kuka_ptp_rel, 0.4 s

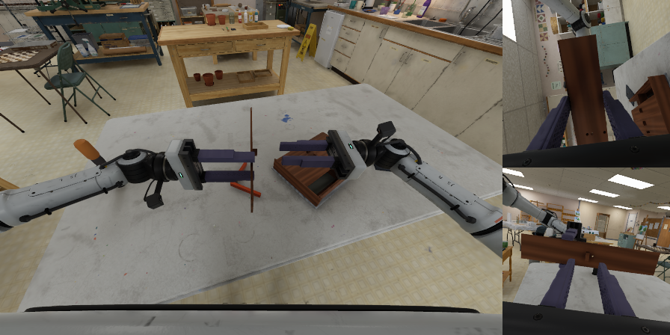R joints 33 51 -40 97 -33 61 -87, 443 -85 280, 0 100 0, 100 0 0, 39. L joints 54 56 -75 111 -14 37 -12, 397 5 282, 0 -100 0, 0 0 -100, 55. Torso joints 373. Base. Head 0 50. Camera 147 0 578, 64 0 -77, 0 -100 0

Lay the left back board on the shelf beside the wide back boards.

R: PTP_REL {A1 0.74, A2 -2.36, A3 -1.25, A4 0.98, A5 -1.68, A6 -2.73, A7 1.11}
R: GRIP(23.9)
L: GRIP(45.3)
